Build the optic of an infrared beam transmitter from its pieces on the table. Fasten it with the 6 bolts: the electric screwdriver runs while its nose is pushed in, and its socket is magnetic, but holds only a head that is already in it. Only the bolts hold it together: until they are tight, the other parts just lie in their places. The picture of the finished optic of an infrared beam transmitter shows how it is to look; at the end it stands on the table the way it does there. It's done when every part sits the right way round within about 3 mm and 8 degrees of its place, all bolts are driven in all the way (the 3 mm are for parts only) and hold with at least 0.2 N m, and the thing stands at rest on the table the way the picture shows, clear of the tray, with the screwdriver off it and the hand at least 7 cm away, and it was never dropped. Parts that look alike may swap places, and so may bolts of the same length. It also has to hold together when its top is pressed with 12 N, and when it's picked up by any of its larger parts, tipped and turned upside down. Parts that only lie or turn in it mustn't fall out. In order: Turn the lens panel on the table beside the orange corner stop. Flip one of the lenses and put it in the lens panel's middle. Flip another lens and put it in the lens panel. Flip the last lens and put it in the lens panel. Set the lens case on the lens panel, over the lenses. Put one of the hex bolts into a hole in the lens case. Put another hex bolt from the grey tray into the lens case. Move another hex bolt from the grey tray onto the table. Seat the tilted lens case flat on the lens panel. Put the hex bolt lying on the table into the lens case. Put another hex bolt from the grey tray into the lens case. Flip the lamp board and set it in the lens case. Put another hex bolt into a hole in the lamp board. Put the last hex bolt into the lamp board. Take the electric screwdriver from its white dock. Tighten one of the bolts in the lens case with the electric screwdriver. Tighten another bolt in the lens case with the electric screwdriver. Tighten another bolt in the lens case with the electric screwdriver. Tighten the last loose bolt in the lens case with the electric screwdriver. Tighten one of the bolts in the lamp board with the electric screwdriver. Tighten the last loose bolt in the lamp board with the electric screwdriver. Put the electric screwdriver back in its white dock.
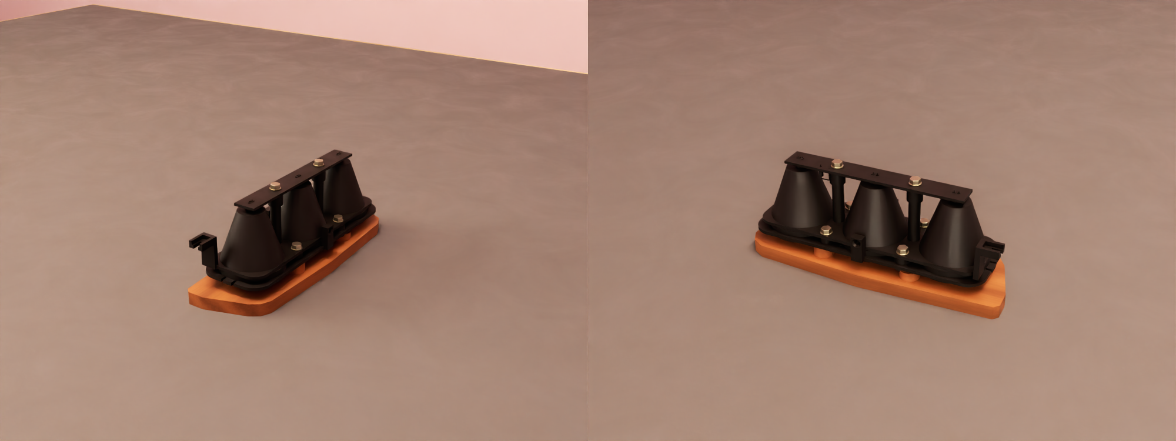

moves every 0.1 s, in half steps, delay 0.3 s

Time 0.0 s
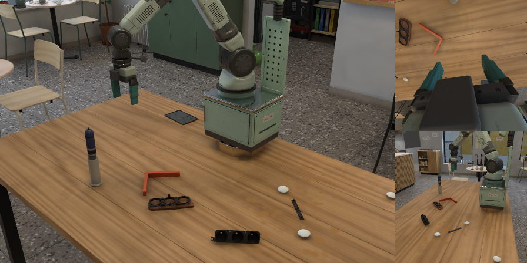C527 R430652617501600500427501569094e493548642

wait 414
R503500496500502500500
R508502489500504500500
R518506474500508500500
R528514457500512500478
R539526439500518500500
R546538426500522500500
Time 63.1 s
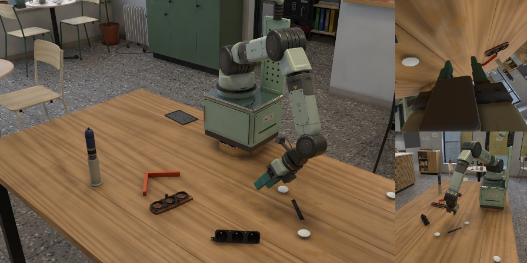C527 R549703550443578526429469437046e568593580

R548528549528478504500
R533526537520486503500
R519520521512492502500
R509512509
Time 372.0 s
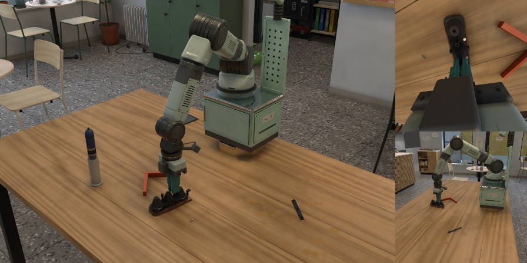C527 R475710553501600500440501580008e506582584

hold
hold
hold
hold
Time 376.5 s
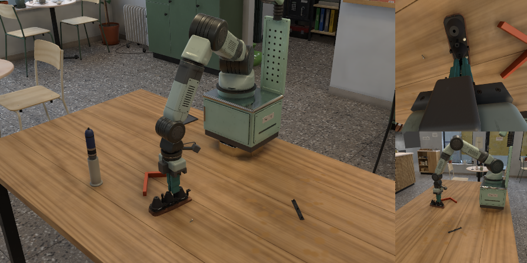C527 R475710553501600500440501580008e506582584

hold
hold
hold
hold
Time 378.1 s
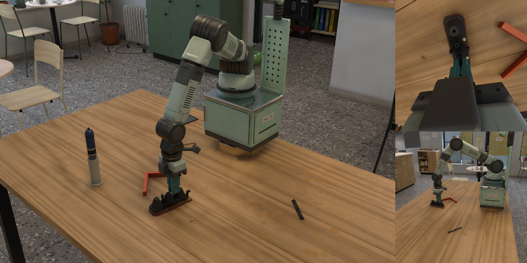C527 R475710553501600501440500580008e506583584

hold
hold
hold
hold
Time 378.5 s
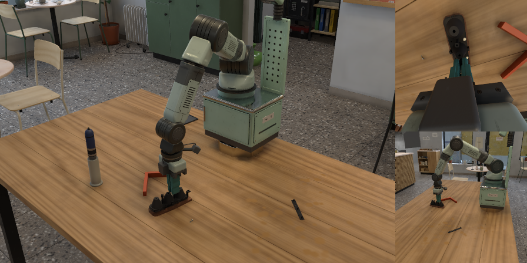C527 R475710553501600501440500580008e506583584

hold
hold
hold
hold
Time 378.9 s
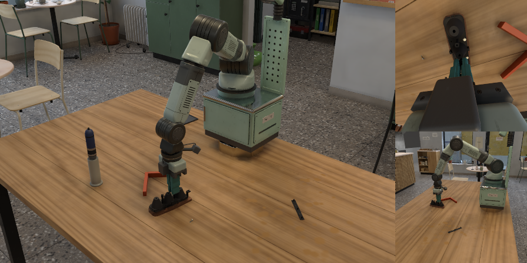C527 R475710553501600501440500580008e506583584

hold
hold
hold
hold
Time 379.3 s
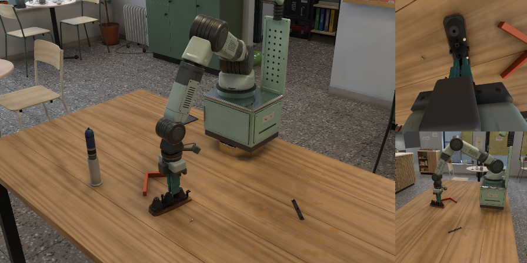C527 R475710553501600501440500580008e506583584

hold
hold
hold
hold
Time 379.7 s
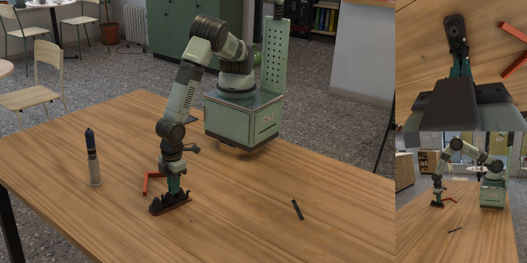C527 R475710553501600501440500580008e506583584

hold
R500502500500500500522
hold
hold
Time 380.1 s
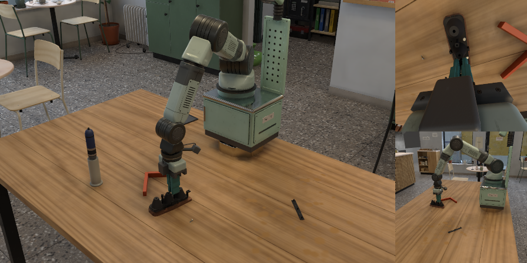C527 R475710553501600501440500580008e506583584

hold
hold
hold
hold
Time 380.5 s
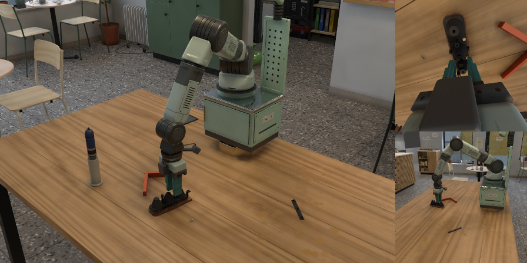C527 R475711553501600501440500580030e506583584

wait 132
R500498500
R500492500
R500486500
R503476496500498502500
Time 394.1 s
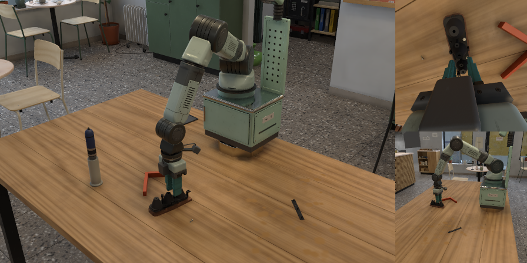C527 R475711553501600501440500580030e506583584

R506472487
R514474470495500505500
R523482453493500509483
R533498434490500513500
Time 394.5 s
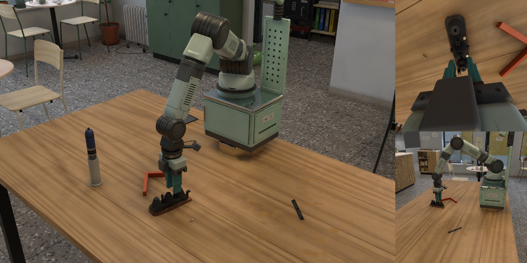C527 R476707552500600501439499579030e507581585

R537516420488498513500
R541536419488498515500
R534544428490498515500
R528548445490500511500
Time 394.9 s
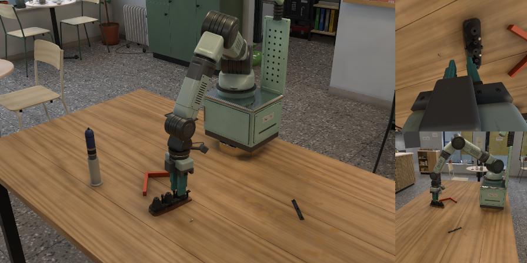C527 R481705541493600495439500579020e515580583

R517542462493500507500
R509530479
R503518490
hold
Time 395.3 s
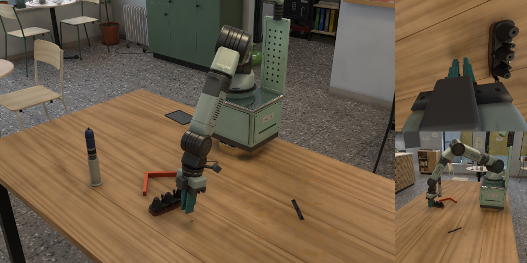C527 R487714528485598489439500579013e525590576

hold
hold
R500500500
hold
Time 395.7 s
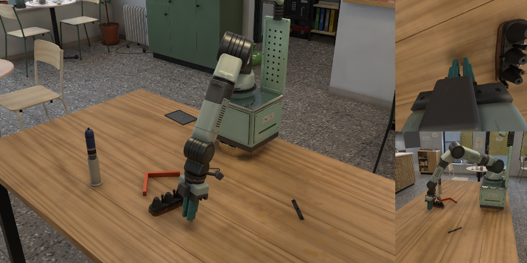C527 R488717526484598488438500579013e526595574

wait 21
R500500500498498502500
R502500500493496507500
R502502500484494516500
R504506501472488529500
R504508503464484540500
R505510505462484541500
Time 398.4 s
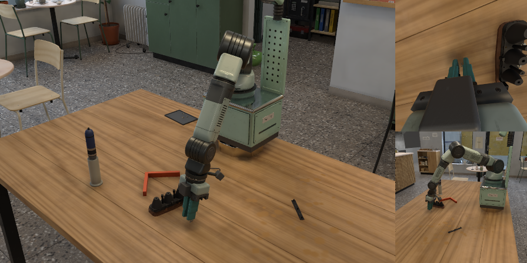C527 R488717526481597484437500578013e526594574

R505510505464486540500e536534487
R504510503472488529500
R502508500483492518500
R500506500
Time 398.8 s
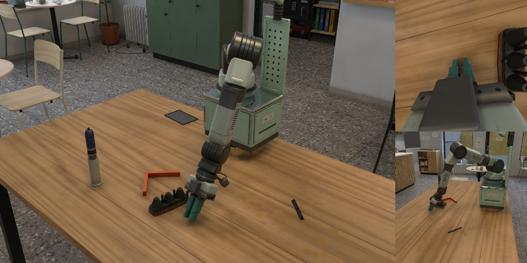C527 R489718526463585462430501572013e534594573

R500504500497500504487
hold
hold
hold
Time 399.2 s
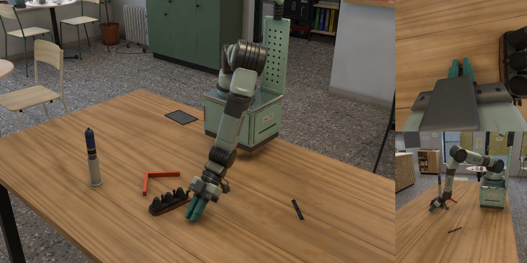C527 R489720527453572449426500567013e537600571

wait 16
R498502500
R498498502502500498500
R496490501508498497500
R496478501519494494500
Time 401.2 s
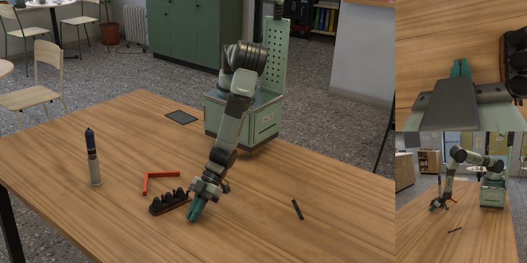C527 R489720527453572448426500567006e537600571

R496470503533488492500
R493468509548482486500
R490470515559472484500
R487474520565462483500
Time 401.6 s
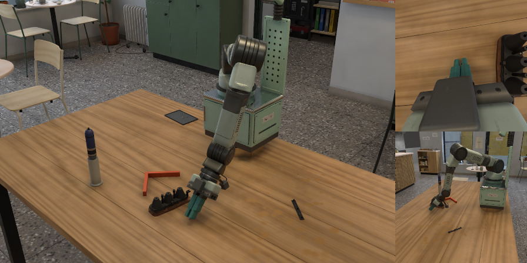C527 R489717527456577454424496565006e536597572

R486478528565450483500
R486482532559442484500
R485488536552436489500
R485494536549432497500
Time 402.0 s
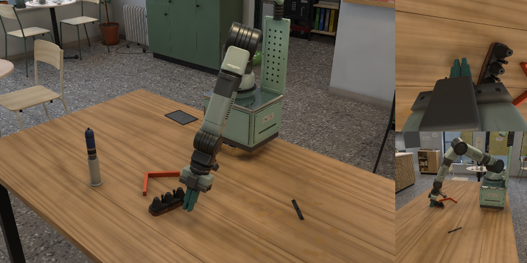C527 R487711530473595483410482541006e532588576

R485500536550436503500
R485504536555442509500
R486510532561450514500
R488516531568458517500
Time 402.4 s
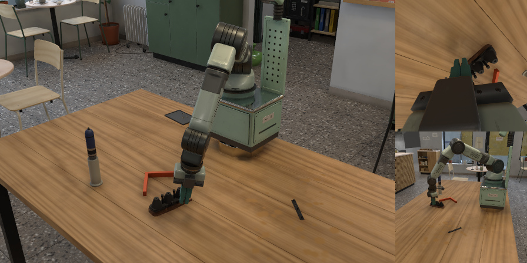C527 R484709538481598509402482490006e522588577

R488518527568468517500
R489518525561476514500
R491518521549484511500
R494516515533492509500
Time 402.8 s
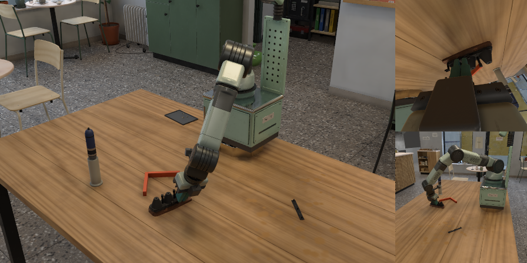C527 R481711544464584542414488450006e527600571

R497510508520496505500
hold
hold
hold
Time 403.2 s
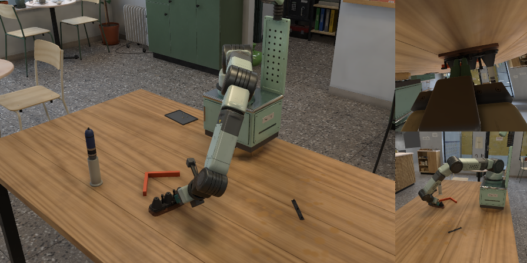C527 R479714548454565561420500440006e530619568

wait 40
R498504500
R498506500
R498508502
R498508502
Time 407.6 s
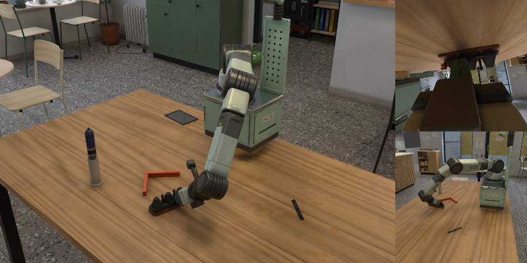C527 R479715548454564562420501440006e530622567

R498508500
R500508500
hold
hold
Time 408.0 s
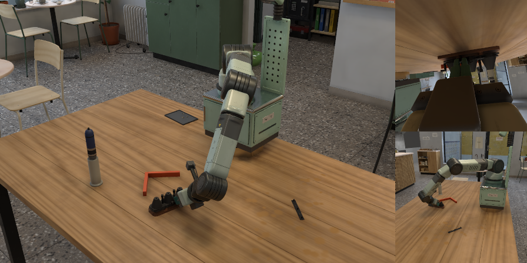C527 R479716548454564562420501440006e529623567

hold
hold
R500504500
hold
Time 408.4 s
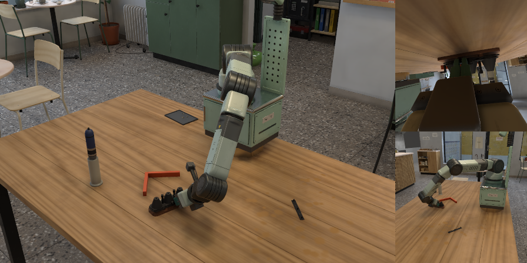C527 R479717548454563562420501440006e529624567

hold
hold
hold
hold
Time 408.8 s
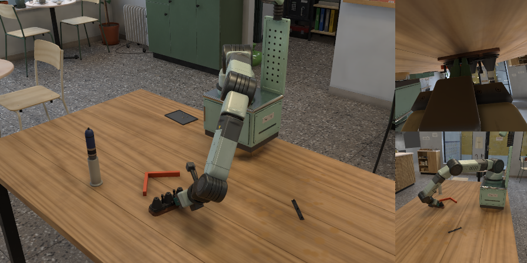C527 R479717548453563562420501440006e529624567

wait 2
R502504498
hold
R503504496498500500500
R502502498
R502500498498500500500
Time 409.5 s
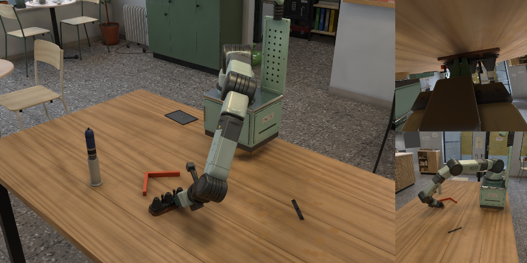C527 R479717548453563562420501440006e529624567

R502500498496500497500
R500500498491500493500
R500498500485500488500
R500498502487500488500
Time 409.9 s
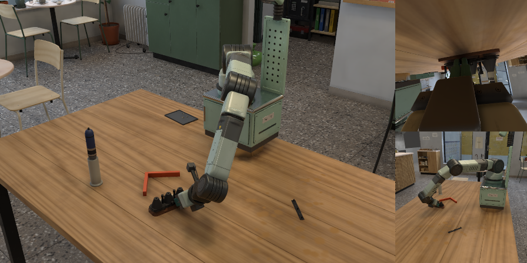C527 R479717548454564561420500440006e529624567

R500498500489500492500
R500500500495500495500
hold
hold
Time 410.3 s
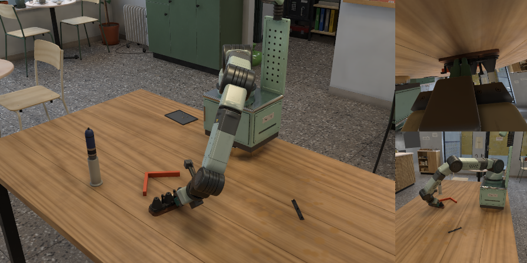C527 R479717548458571556420500440006e528617568

hold
hold
hold
hold
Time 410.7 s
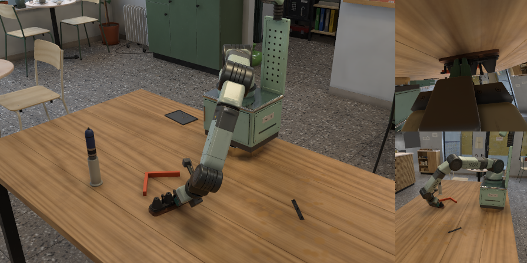C527 R479717548459574554420501440006e527615568

hold
R500500500500500500514
R500500500500500500503
hold
hold
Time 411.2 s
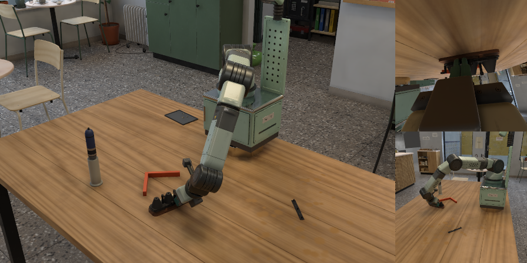C527 R479717548459574554420501439006e527616568

hold
hold
hold
hold
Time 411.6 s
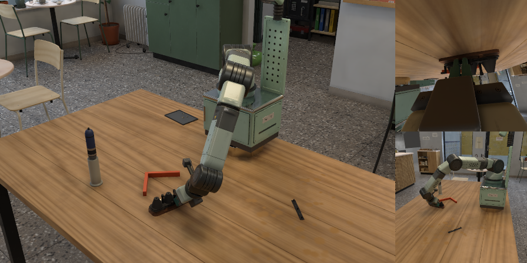C527 R479717548459574554420501440008e527616568

hold
hold
hold
hold
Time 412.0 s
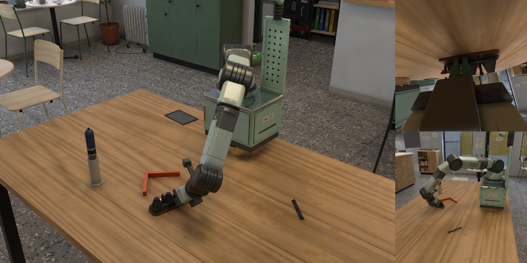C527 R479717548459574554420501440008e527616568

hold
hold
hold
hold
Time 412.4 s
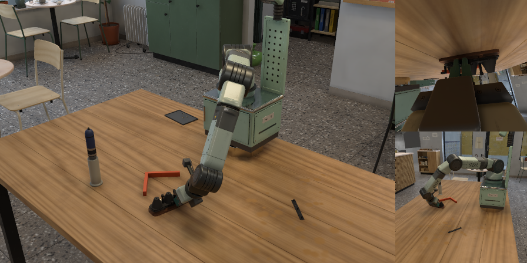C527 R479717548459574554420501439008e527616568

hold
hold
hold
hold
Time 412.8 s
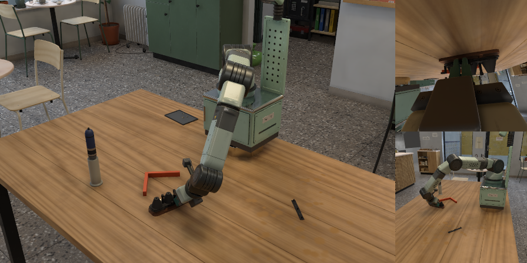C527 R479717548459574554420501439008e527616568

hold
hold
hold
hold
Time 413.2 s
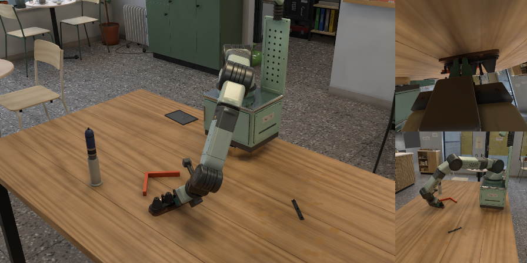C527 R479717548459574554420501439008e527616568

hold
hold
hold
hold
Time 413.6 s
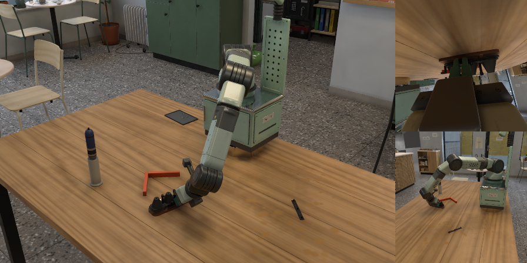C527 R479717548459574554420501439008e527616568

hold
hold
hold
hold
